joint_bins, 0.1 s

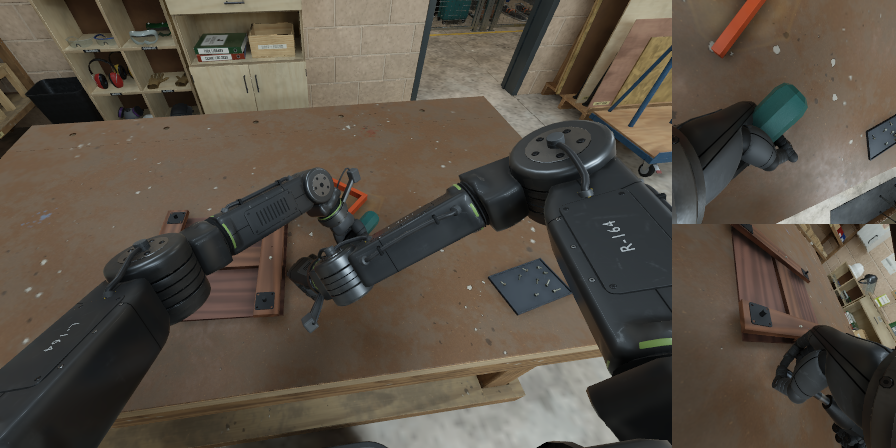R joints 90 21 -124 115 30 -51 79, 435 9 42, 7 -9 -99, 73 68 -1, 0, tips 16 34 90, 16 44 91, 6 37 53, -8 36 47, -18 35 43. L joints 65 0 -79 50 100 -68 74, 502 -146 70, -64 -70 -32, -45 1 89, 0, tips 13 -40 97, 19 -19 91, 5 -35 63, -8 -32 62, -19 -31 60. Torso joints 692. Base. Camera 133 -10 598, 65 -8 -76, -12 -99 0

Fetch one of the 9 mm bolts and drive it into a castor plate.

128 129 128 128 128 129 127 0 128 128 128 128 128 128 128 128 128 128 128 128 128 128 128 128 128 128 128 128 128 128 0 128 128 128 128 128 128 128 128 128 128 128 128 128 128 128 128 128 128 128
